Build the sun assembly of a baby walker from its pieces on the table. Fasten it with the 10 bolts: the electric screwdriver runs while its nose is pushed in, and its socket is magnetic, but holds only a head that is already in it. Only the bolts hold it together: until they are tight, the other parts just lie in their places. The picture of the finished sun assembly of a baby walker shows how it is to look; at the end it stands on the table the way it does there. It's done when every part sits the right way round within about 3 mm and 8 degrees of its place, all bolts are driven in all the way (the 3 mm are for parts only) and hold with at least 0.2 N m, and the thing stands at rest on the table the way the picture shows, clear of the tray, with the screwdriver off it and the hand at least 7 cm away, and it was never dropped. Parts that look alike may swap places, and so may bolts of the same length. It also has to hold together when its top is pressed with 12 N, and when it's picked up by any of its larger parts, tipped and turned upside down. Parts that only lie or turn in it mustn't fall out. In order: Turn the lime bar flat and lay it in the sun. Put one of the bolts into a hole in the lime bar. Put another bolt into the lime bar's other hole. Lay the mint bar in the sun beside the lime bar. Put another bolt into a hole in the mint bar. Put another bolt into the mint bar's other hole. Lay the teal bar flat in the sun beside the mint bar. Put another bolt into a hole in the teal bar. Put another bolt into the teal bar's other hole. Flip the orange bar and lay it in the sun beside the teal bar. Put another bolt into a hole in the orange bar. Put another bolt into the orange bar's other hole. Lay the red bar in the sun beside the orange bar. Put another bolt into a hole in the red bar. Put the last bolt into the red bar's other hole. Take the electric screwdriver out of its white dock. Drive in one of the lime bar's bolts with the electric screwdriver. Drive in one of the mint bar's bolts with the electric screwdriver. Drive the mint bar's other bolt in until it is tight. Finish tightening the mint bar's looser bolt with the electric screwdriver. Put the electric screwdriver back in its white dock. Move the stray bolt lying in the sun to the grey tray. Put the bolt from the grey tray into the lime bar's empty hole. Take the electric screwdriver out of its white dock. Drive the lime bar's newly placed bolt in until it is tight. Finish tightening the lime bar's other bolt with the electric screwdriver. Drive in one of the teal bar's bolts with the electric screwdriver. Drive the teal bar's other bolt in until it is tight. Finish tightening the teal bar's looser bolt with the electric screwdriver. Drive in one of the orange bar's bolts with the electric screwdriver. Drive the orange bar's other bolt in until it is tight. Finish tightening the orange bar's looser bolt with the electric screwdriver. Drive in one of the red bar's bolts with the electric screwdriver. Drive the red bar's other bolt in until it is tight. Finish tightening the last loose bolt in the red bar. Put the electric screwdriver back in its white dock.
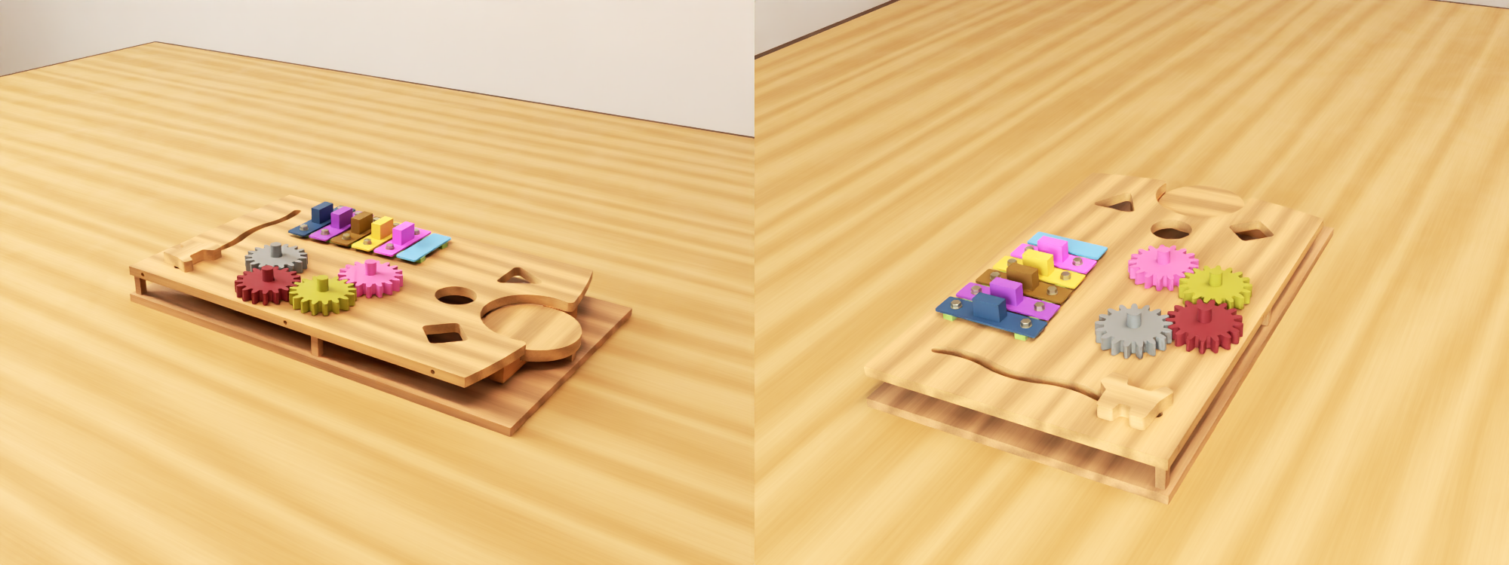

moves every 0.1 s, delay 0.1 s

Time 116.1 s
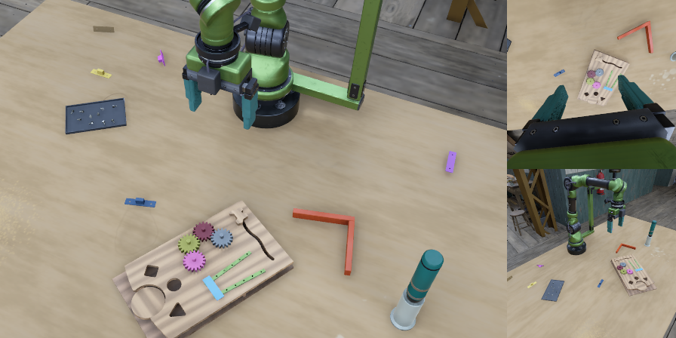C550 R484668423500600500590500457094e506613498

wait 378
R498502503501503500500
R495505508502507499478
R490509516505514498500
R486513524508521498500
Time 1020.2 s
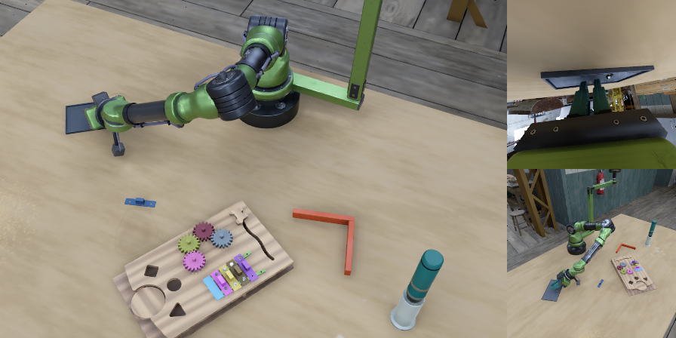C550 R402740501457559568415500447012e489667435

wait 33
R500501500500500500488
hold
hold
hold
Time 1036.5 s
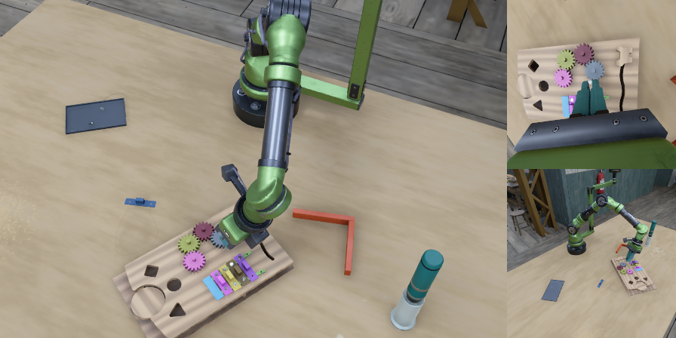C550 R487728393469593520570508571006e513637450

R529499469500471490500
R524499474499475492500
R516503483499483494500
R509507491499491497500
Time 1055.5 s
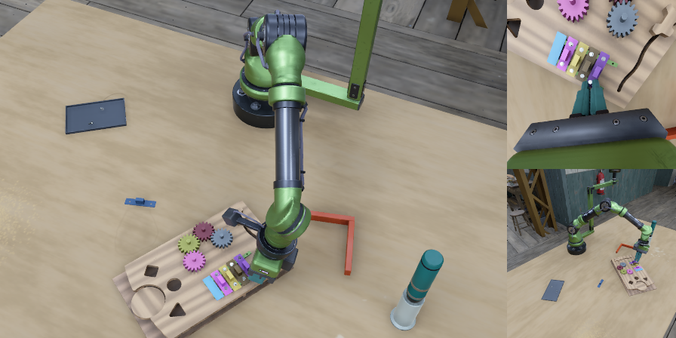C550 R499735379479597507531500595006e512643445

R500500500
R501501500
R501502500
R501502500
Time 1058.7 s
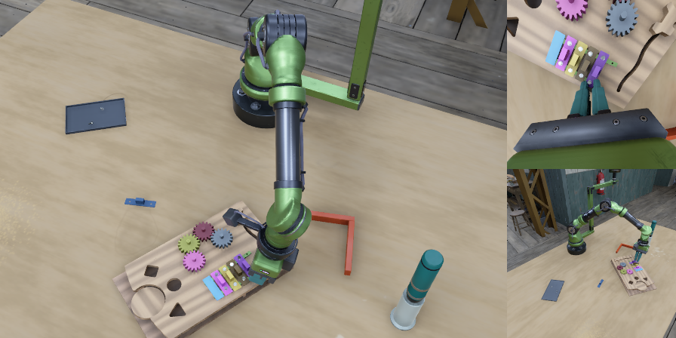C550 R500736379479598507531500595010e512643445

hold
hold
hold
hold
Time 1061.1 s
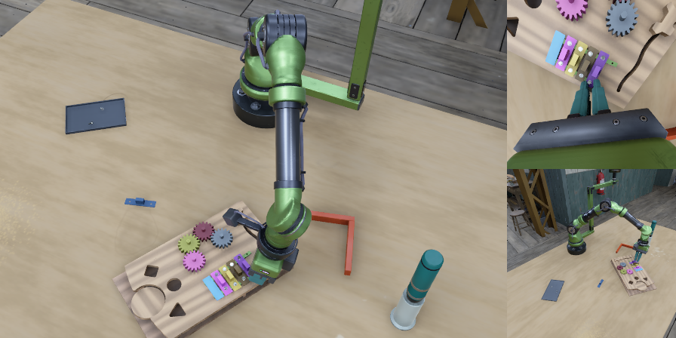C550 R500736379479598507531500595010e512643445

hold
hold
hold
hold
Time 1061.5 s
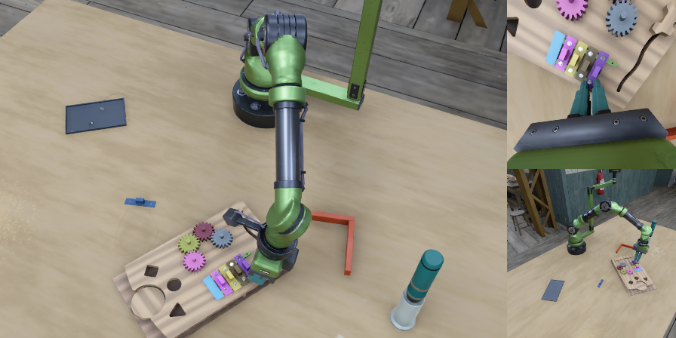C550 R500736379479598507531500595010e512643445

hold
hold
hold
hold
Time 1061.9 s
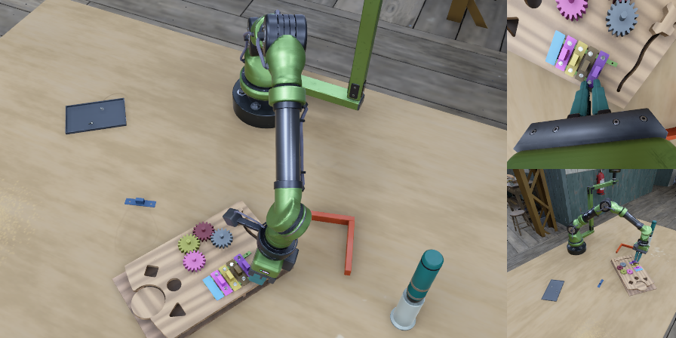C550 R500736379479598507531500595010e512643445

hold
hold
hold
hold
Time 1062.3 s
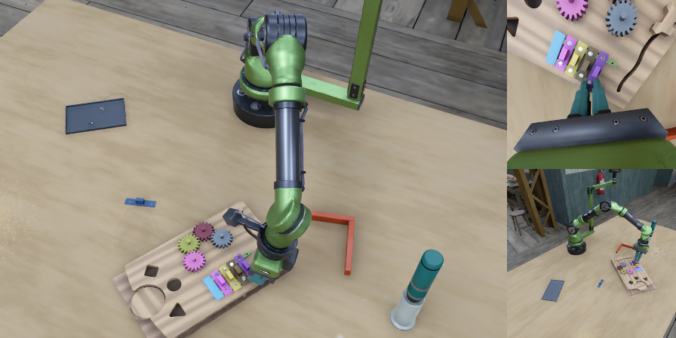C550 R500736379479598507531500595010e512643445

hold
hold
hold
hold
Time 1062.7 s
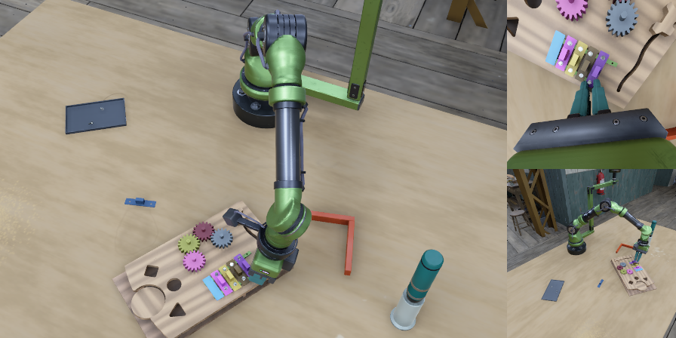C550 R500736379479598507531500595010e512643445

hold
hold
hold
hold
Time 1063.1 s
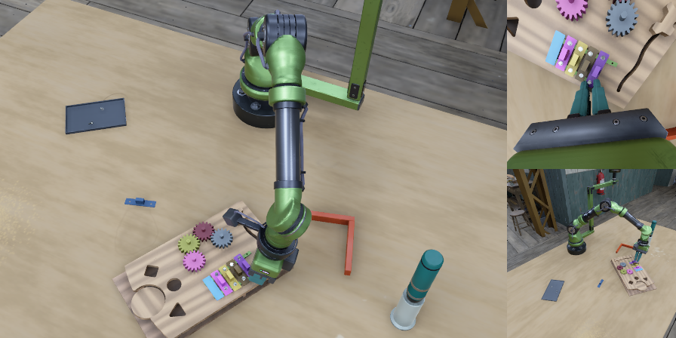C550 R500736379479598507531500595010e512643445

hold
hold
hold
hold
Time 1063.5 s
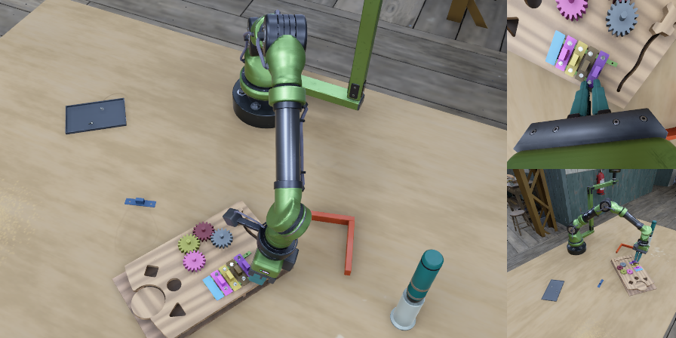C550 R500736379479598507531500595010e512643445

hold
hold
hold
hold
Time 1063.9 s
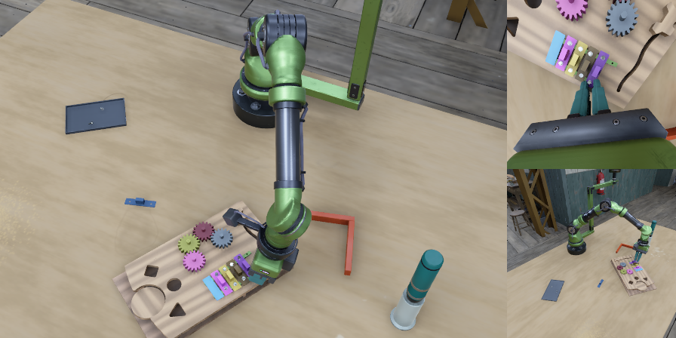C550 R500736379479598507531500595010e512643445

hold
hold
hold
hold
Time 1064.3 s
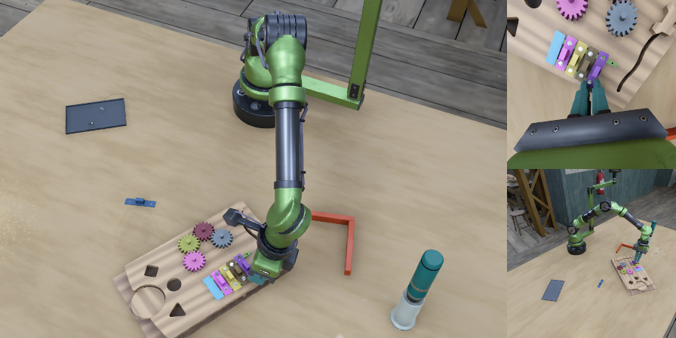C550 R500736379479598507531500595010e512643445

hold
hold
hold
hold
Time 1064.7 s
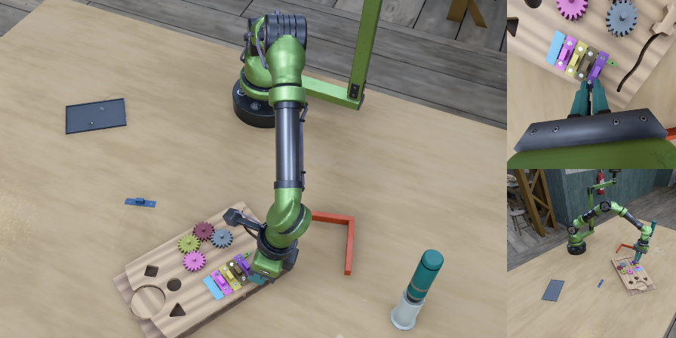C550 R500736379479598507531500595010e512643445

hold
hold
hold
hold
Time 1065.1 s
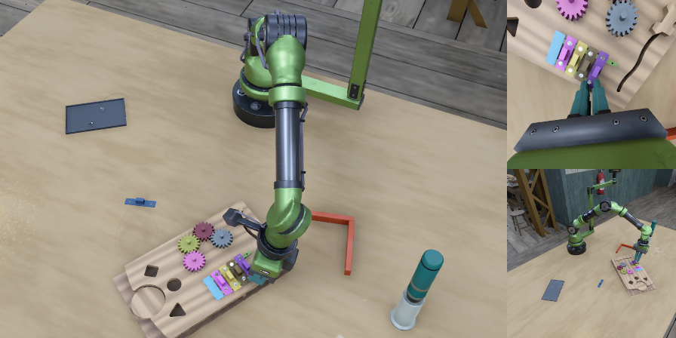C550 R500736379479598507531500595010e512643445

hold
hold
hold
hold
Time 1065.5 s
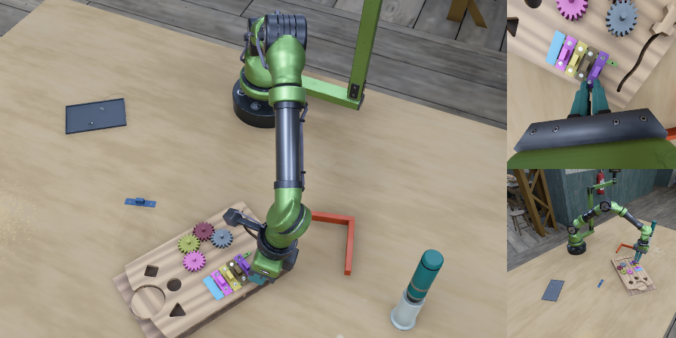C550 R500736379479598507531500595010e512643445

hold
hold
hold
hold
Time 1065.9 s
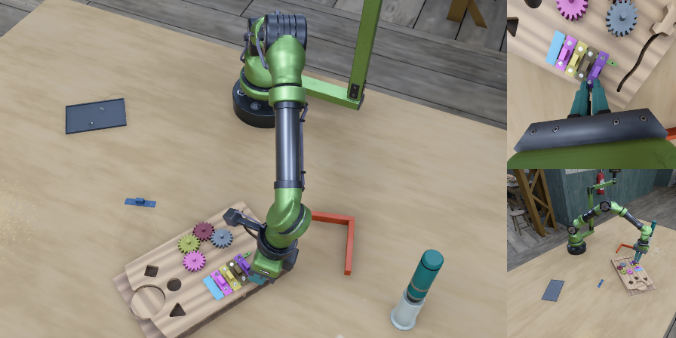C550 R500736379479598507531500595010e512643445

hold
hold
hold
hold
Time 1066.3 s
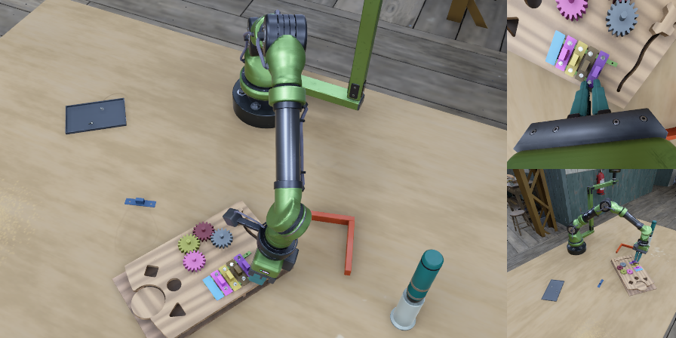C550 R500736379479598507531500595010e512643445

hold
hold
hold
hold
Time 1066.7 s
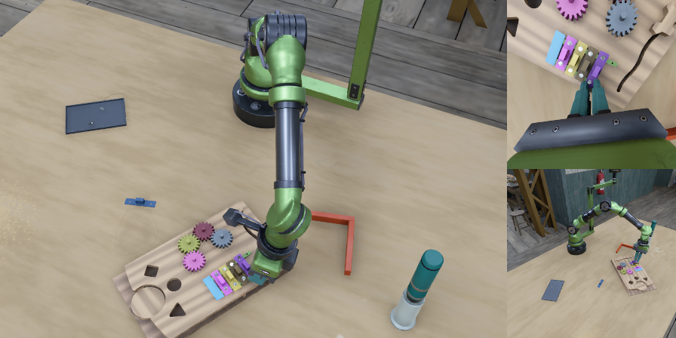C550 R500736379479598507531500595010e512643445

hold
hold
hold
hold
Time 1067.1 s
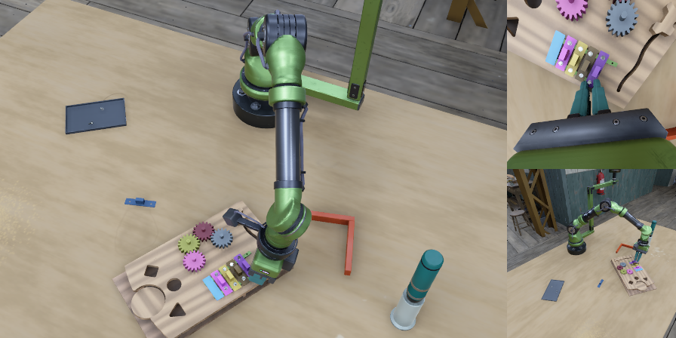C550 R500736379479598507531500595010e512643445

hold
hold
hold
hold
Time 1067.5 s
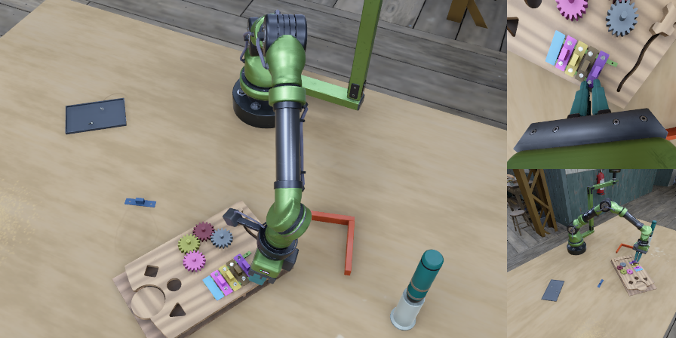C550 R500736379479598507531500595010e512643445

hold
hold
hold
hold
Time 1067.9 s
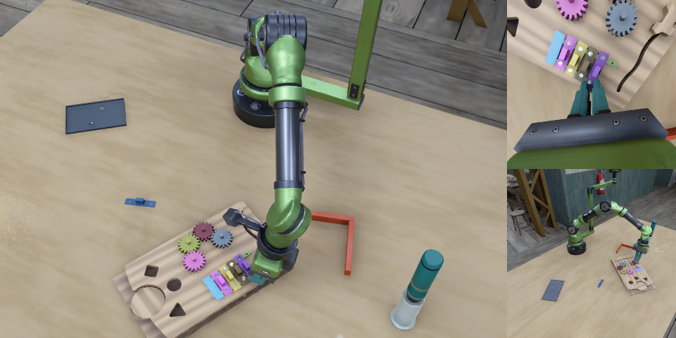C550 R500736379479598507531500595010e512643445

hold
hold
hold
hold
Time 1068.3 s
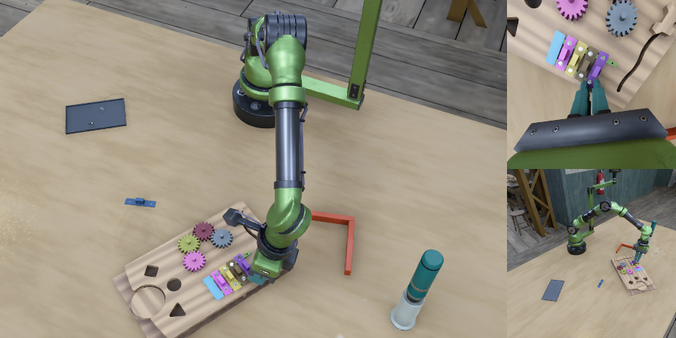C550 R500736379479598507531500595010e512643445

hold
hold
hold
hold
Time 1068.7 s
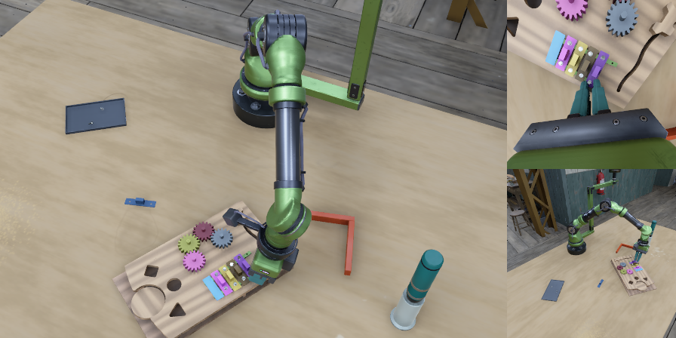C550 R500736379479598507531500595010e512643445

hold
hold
hold
hold
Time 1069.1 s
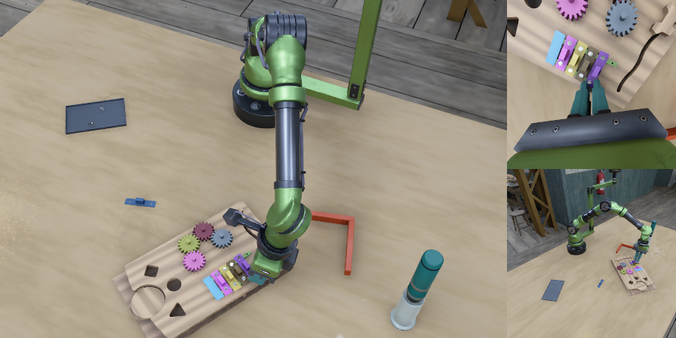C550 R500736379479598507531500595010e512643445

hold
hold
hold
hold
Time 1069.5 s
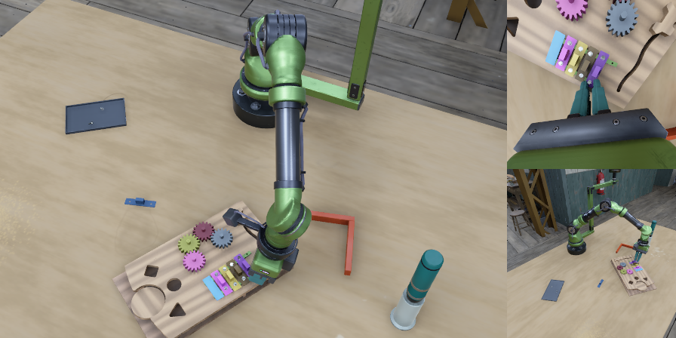C550 R500736379479598507531500595010e512643445

hold
hold
hold
hold
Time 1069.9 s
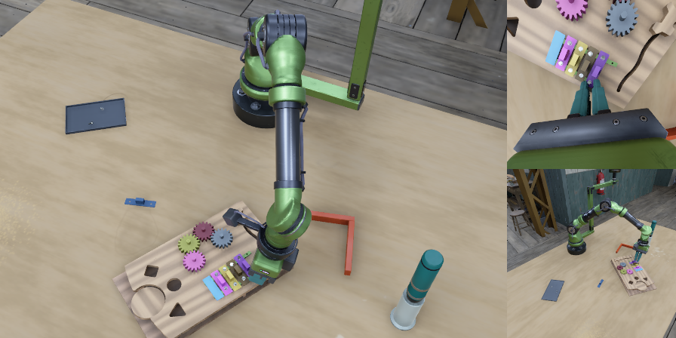C550 R500736379479598507531500595010e512643445

hold
hold
hold
hold
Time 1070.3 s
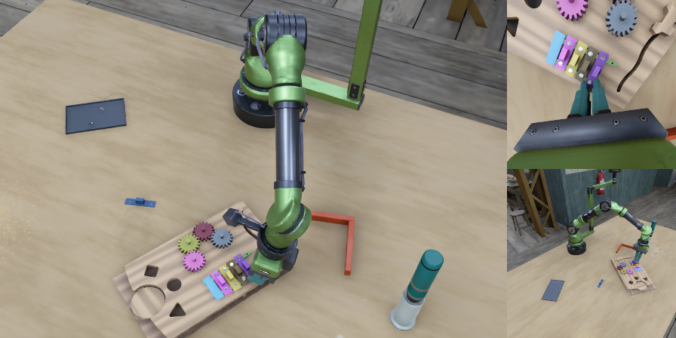C550 R500736379479598507531500595010e512643445

hold
hold
hold
hold
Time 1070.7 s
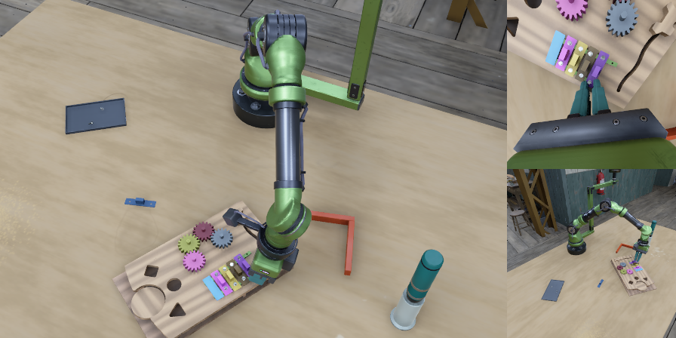C550 R500736379479598507531500595010e512643445

hold
hold
hold
hold
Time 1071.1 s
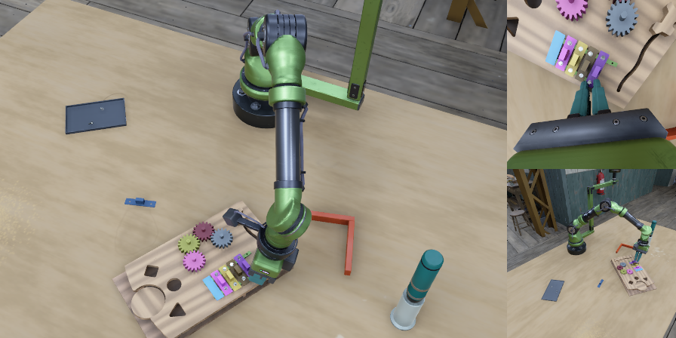C550 R500736379479598507531500595010e512643445

hold
hold
hold
hold
